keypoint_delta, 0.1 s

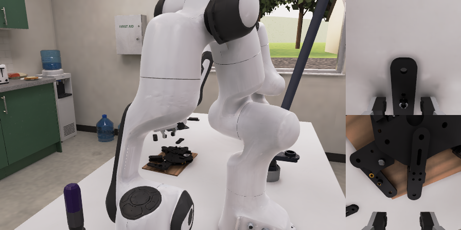R -24 445 1257, -2 100 -1, -79 -2 -62, 38. L -55 529 386, 0 100 0, 46 0 -89, 39. Camera 545, 0 26 96, 100 1 0

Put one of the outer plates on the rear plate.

R505495553500500504504501499 L500502499500500500500500500
